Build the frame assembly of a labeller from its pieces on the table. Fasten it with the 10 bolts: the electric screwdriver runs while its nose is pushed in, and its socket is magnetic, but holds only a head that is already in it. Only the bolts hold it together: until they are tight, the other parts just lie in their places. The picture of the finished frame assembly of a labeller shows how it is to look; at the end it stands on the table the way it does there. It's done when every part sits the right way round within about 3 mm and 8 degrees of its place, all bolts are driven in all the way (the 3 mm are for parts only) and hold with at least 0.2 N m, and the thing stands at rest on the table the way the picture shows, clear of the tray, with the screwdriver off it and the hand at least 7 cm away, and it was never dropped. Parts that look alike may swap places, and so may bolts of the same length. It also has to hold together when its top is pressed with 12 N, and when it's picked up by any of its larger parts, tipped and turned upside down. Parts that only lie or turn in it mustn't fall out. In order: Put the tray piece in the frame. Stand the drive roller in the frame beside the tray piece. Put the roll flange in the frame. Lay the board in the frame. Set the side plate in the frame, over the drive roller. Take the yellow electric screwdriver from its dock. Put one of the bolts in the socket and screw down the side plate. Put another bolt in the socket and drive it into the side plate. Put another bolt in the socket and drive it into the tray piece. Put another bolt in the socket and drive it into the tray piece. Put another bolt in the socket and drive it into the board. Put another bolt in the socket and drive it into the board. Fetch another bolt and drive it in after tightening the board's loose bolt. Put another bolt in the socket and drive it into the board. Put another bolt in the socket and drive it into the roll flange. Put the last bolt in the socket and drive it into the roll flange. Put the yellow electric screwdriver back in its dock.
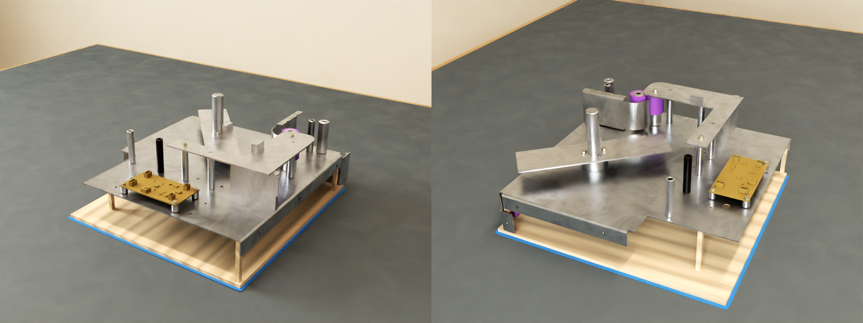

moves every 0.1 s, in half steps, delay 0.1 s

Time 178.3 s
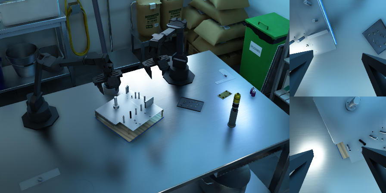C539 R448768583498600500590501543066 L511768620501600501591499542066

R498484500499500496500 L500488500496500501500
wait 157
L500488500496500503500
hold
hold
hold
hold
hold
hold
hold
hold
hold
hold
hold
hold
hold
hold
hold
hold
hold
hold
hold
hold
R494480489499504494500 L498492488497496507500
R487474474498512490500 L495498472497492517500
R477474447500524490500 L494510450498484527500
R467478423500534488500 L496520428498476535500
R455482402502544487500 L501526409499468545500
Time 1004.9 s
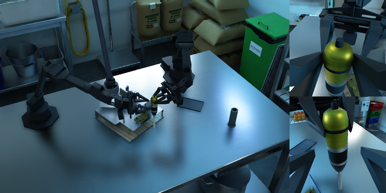C539 R502778573593533519520499402062 L507767569412528461459497591035

hold
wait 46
R498462498 L501454504
R487456498497498492500 L513438502488496502500
R473448496493498493504 L529420501486492500500
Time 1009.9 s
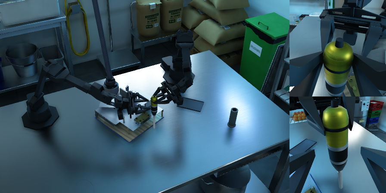C539 R502778574593533519520500402062 L507767569412528461459497591035

R454442492485494492500 L554404497486486500500
R437434486474488492500 L578386493484480499500
R420436483461480495500 L602378489484472499500
R407444479451474498500 L618378490486468500500
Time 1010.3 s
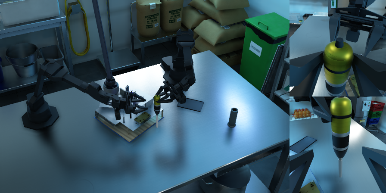C539 R496776573592534521525492403066 L515762568415528456453497588035

R392452476440468502500 L631380494488466500500
R382460473432462505500 L638384499488464500500
R373472471426458508500 L643390504487462498500
R367482468425454513500 L642398510487460496500
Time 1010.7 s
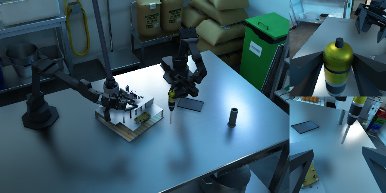C539 R480774569586545524543464417066 L535753565425529441437496578035

R360492467426452517500 L641410517487460498500
R354498466429452522500 L640420523489460498500
R351502469433452526500 L639426531492460499500
R347506471438452529500 L640428537492460499500
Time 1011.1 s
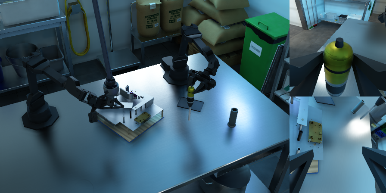C539 R459777563573564524566444451066 L559748565439529426422496563035

R347506471442454530500 L639424543491460497500
R345506472447456533500 L636422550489460498500
R345504472453458534500 L633426554489460498500
R343502474458458538500 L630430559489460498500
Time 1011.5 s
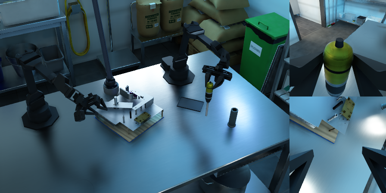C539 R435781558553583519585448488066 L582744570456530415411495544035

R341500474462460539500 L624438564489460498500
R340500477466462540500 L621444569489460498500
R340496480471464542500 L611452570489464496500
R341494484474466541500 L601458568489466496500
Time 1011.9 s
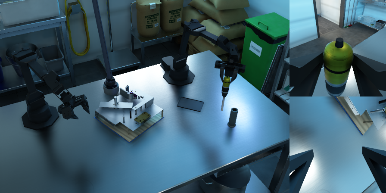C539 R410783554530595511593469517066 L603742578475529408403495524035

R346490490479470542500 L579462562489472496500
R355486492482472540500 L559464551489476496500
R375484495486478535500 L535460539489484496500
R400484499491484528500 L517458528489490496500
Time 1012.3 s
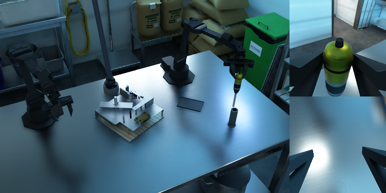C539 R387784552505600504593493536066 L618744586490529405401495509035

R431486500493490519500 L503458516491494495500
R458488501496494513500 L495460507493498495500
R480488499
R496490499496500501500 L490458504
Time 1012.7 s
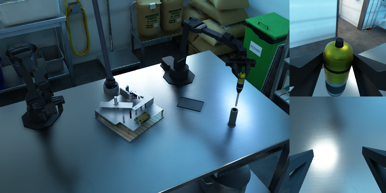C539 R376783552494600502591505542066 L621745588492529405400494506035

R502490498
R504490497497500496500
hold
hold
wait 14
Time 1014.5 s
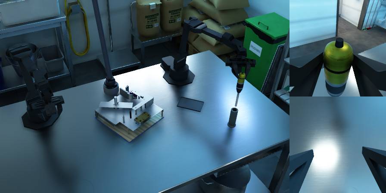C539 R376783552493600502590505542066 L620745587492529405400494506035

hold
L492460503
L494472503493500497500
L496488501494500499500
L496498499
L498506498
L498510498
L498514498496498501500
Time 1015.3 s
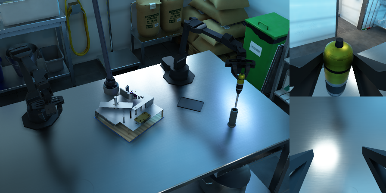C539 R376783552493600502590505542066 L620748587492529405400495507035

L500518498
L500522498
L500528498496498499500
L502534498
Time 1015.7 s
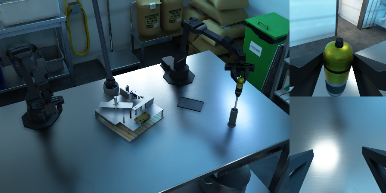C539 R376783552493600502591505542066 L620754587492529405400495506035

L502540498496496499500
L504546497
L504548497496496501500
L504548497
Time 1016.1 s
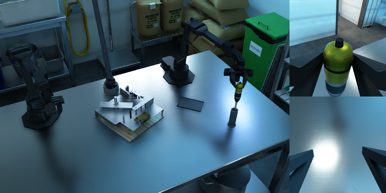C539 R376783552493600502591505542066 L621763587494530405400496505035

L504544497
L504538499496496501500
L504530499
L504522499
